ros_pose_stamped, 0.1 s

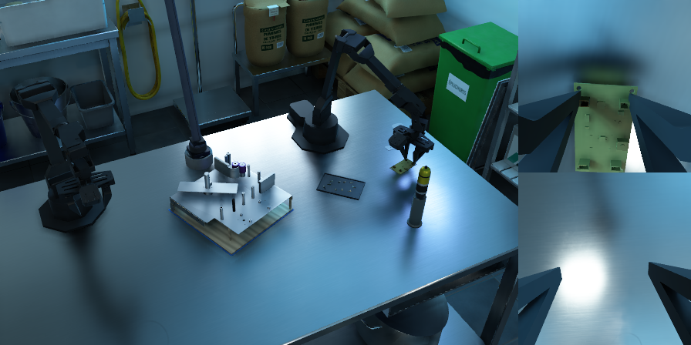R 322 -425 200, 0 0 -100, 1 100 0, 66. L 355 663 33, 0 0 -100, 97 24 0, 36. Camera 1635 -504 1308, -71 32 -63, 42 91 -1
right_pose: {position: {x: 0.3217, y: -0.4250, z: 0.2001}, orientation: {x: 0.006, y: 1.000, z: 0.001, w: 0.001}}
right_gripper: {position: 0.0660}
left_pose: {position: {x: 0.3554, y: 0.6632, z: 0.0326}, orientation: {x: -0.617, y: -0.787, z: -0.002, w: 0.001}}
left_gripper: {position: 0.0360}

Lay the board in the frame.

right_pose: {position: {x: 0.3215, y: -0.4250, z: 0.1999}, orientation: {x: 0.006, y: 1.000, z: 0.002, w: 0.001}}
left_pose: {position: {x: 0.3632, y: 0.6597, z: 0.0494}, orientation: {x: -0.616, y: -0.788, z: -0.003, w: 0.000}}
left_gripper: {position: 0.0313}
